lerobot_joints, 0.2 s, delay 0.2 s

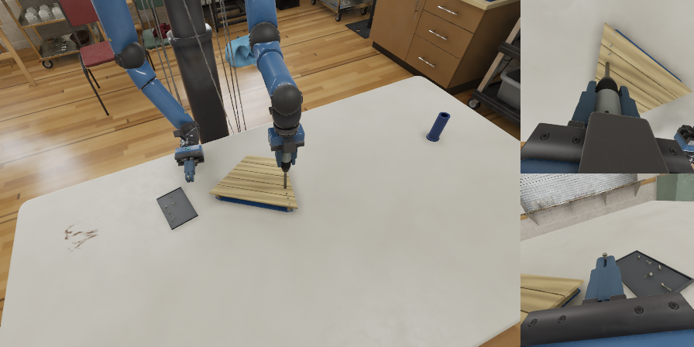R joints -37 -12 53 -116 -61 -34, 411 -184 77, 96 -26 -10, -26 -96 -4, 2. L joints -13 23 73 0 -96 0, 560 107 175, -1 0 -100, -22 -98 0, 33. Torso joints 821. Base. Camera 1102 -160 832, -61 20 -76, 38 92 -6
{"right_j1.pos": -37.5, "right_j2.pos": -11.5, "right_j3.pos": 53.1, "right_j4.pos": -115.9, "right_j5.pos": -61.3, "right_j6.pos": -34.3, "right_grip.pos": 2, "left_j1.pos": -12.9, "left_j2.pos": 22.7, "left_j3.pos": 72.7, "left_j4.pos": -0.3, "left_j5.pos": -95.8, "left_j6.pos": 0.3, "left_grip.pos": 35, "t1.pos": 821.3, "forward.pos": 0.0, "left.pos": 0.0, "turn_left.pos": 0.0}

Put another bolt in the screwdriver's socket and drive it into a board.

{"right_j1.pos": -37.9, "right_j2.pos": -10.8, "right_j3.pos": 51.2, "right_j4.pos": -116.8, "right_j5.pos": -62.9, "right_j6.pos": -35.5, "right_grip.pos": 0, "left_j1.pos": -12.8, "left_j2.pos": 22.6, "left_j3.pos": 72.2, "left_j4.pos": -0.1, "left_j5.pos": -95.1, "left_j6.pos": 0.1, "left_grip.pos": 0, "t1.pos": 821.0, "forward.pos": 0.0, "left.pos": 0.1, "turn_left.pos": 0.0}
